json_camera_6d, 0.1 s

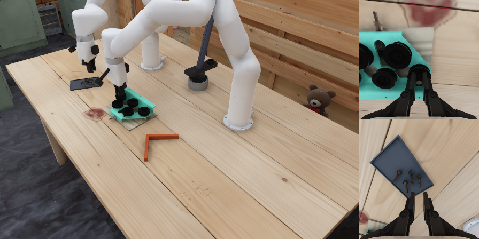R -448 -266 1514, 0 79 62, 34 -58 74, 16. L -272 -132 1360, 1 79 62, -69 -44 58, 13. Camera 810, 0 -79 -62
{"right": {"position": [-0.448, -0.266, 1.514], "rotation": [-0.942, -0.205, 0.267, 0.336, -0.582, 0.740], "gripper": 0.016}, "left": {"position": [-0.272, -0.132, 1.360], "rotation": [-0.725, 0.431, -0.537, -0.688, -0.442, 0.575], "gripper": 0.013}}

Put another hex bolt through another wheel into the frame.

{"right": {"position": [-0.448, -0.262, 1.518], "rotation": [-0.944, -0.178, 0.277, 0.328, -0.584, 0.742], "gripper": 0.016}, "left": {"position": [-0.272, -0.132, 1.360], "rotation": [-0.725, 0.431, -0.537, -0.688, -0.442, 0.575], "gripper": 0.000}}
